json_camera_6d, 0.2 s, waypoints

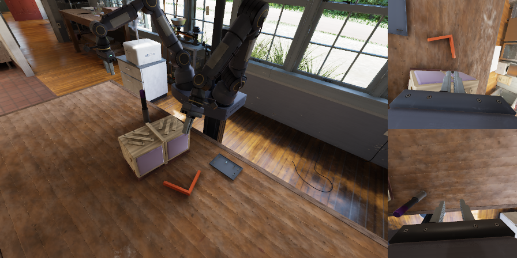R -492 -338 1020, -4 76 65, -76 -45 47, 36. L -35 9 765, -32 94 14, -51 -5 -86, 6. Base. Camera 725, 5 -76 -65
{"right": {"position": [-0.492, -0.338, 1.020], "rotation": [-0.647, 0.477, -0.595, -0.762, -0.448, 0.469], "gripper": 0.036}, "left": {"position": [-0.035, 0.009, 0.765], "rotation": [0.797, 0.343, -0.497, -0.513, -0.051, -0.857], "gripper": 0.006}, "base": [0.000, 0.000, 0.000]}

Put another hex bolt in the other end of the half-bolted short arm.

{"right": {"position": [-0.492, -0.338, 1.020], "rotation": [-0.647, 0.478, -0.595, -0.762, -0.447, 0.469], "gripper": 0.036}, "left": {"position": [-0.075, -0.005, 0.764], "rotation": [0.643, 0.322, -0.695, -0.718, -0.063, -0.693], "gripper": 0.000}, "base": [0.000, 0.000, 0.000]}
